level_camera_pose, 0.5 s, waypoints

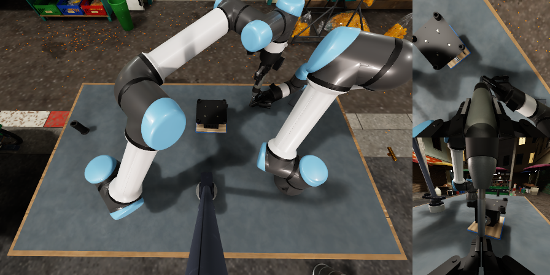R 265 732 553, -91 20 -36, -36 0 93, 2. L 243 538 546, 0 100 0, 63 0 78, 36. Camera 842, 0 90 43, 100 0 0
R566683388409520464464500593002 L561635386500600500563500578036

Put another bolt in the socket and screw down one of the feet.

R566683388409520464463500593000 L561634386500600500554500584027
